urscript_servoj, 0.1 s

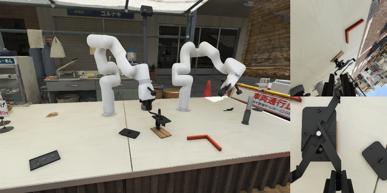R joints 43 -19 4 155 -18 27 45, 342 -57 152, 32 11 -94, 30 -95 0, 8. L joints 10 -30 -63 140 23 75 12, 337 475 229, 33 -71 -62, 80 -14 59, 13. Camera 1206 -245 491, -94 18 -29, 18 98 2
servoj([0.7499, -0.3234, 0.0622, 2.7129, -0.3229, 0.4649, 0.7777]) # right
rq_move(232) # right
servoj([0.1796, -0.5162, -1.0913, 2.4513, 0.3955, 1.3158, 0.2165]) # left
rq_move(218) # left

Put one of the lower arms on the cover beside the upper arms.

servoj([0.7396, -0.3052, 0.0689, 2.7211, -0.3380, 0.4381, 0.7924]) # right
rq_move(255) # right
servoj([0.0697, -0.5148, -1.0732, 2.4622, 0.2949, 1.2643, 0.2160]) # left
